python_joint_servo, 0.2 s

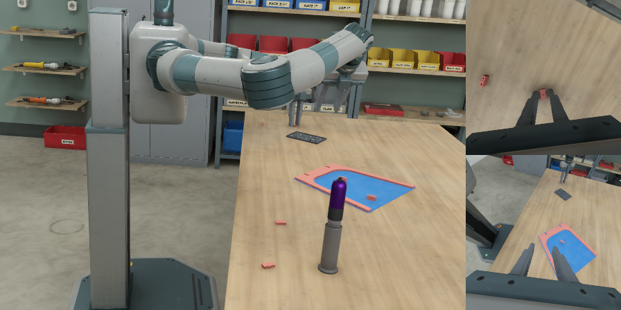R joints 102 66 -86 109 -55 76 -46, 530 -257 298, 0 60 -80, 100 0 0, 46. L joints 73 57 -78 64 -98 84 -60, 663 572 13, 0 0 -100, 92 39 0, 27. Torso joints 633. Base. Camera 55 -1655 632, 14 93 -33, 99 -13 6
right.servo_j([1.780, 1.154, -1.507, 1.910, -0.952, 1.322, -0.797])
right.gripper.move(0.046)
left.servo_j([1.267, 0.991, -1.358, 1.121, -1.702, 1.458, -1.049])
left.gripper.move(0.027)
torso.move(0.633)
base.move(0.000, 0.000, 0.000)

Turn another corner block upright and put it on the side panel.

left.servo_j([1.267, 0.990, -1.358, 1.119, -1.702, 1.459, -1.051])
left.gripper.move(0.000)
